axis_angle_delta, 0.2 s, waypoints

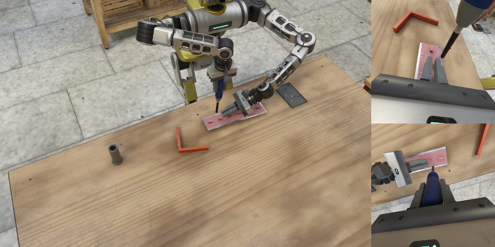R 401 -125 965, 0 0 -100, 0 -100 0, 32. L 427 -97 813, -8 -86 -51, -100 9 1, 7. Base. Camera 1167 -568 1876, -56 21 -80, 35 94 0

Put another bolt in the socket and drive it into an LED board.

right position: -0.1 -0.8 -1.0; rotation: -0.76 0.58 -0.29 0.1; gripper: 0.0
left position: 0.0 -1.1 -1.2; rotation: 0.97 -0.15 0.19 2.6; gripper: 0.0
